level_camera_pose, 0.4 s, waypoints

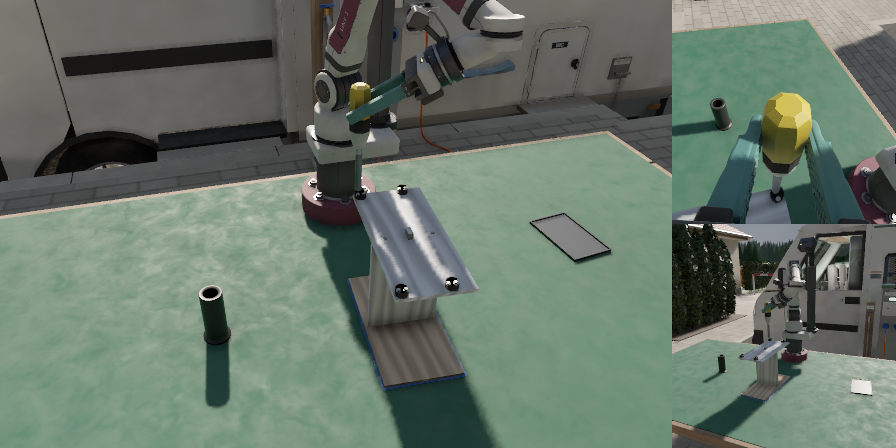R 31 384 848, -84 53 9, 10 0 100, 33. Camera 745, 0 58 81, 100 0 0
R508596462416553509510500600033

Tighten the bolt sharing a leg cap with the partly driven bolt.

R506593463416553508510500600000
